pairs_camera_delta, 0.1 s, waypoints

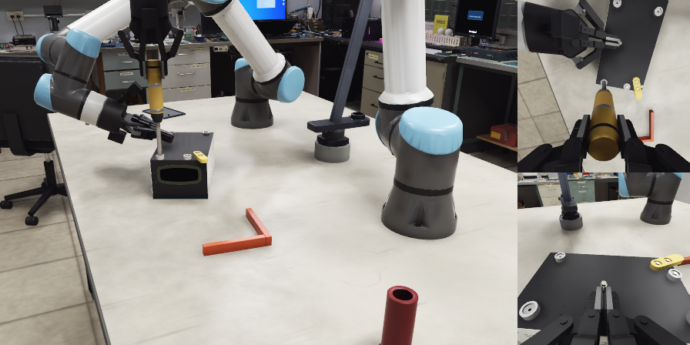R -231 -90 1188, 91 34 22, 9 36 -93, 2. L -221 -222 1031, -1 93 37, 98 -7 19, 30. Camera 471, 1 -93 -36

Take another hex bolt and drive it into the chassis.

R: position x=+0 y=+0 z=+0 grip=-2 | L: position x=+0 y=+2 z=+1 rotation rx=+0.1 ry=+0.6 rz=+0.2 grip=-29
